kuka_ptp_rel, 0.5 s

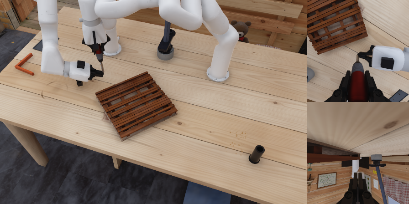R joints -56 27 38 133 28 80 -151, 344 -263 87, -44 81 -37, -88 -48 1, 2. L joints 46 37 30 65 -18 83 103, 333 -241 255, 1 1 -100, 49 -87 0, 32. Camera 1209 348 1122, -59 -21 -78, -32 95 -1

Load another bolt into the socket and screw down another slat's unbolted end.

R: PTP_REL {A1 0.03, A2 0.00, A3 -0.01, A4 0.03, A5 0.00, A6 -0.11, A7 0.00}
R: GRIP(17.0)
L: PTP_REL {A1 -0.02, A2 -0.04, A3 -0.01, A4 0.15, A5 0.02, A6 -0.11, A7 0.02}
L: GRIP(0.0)
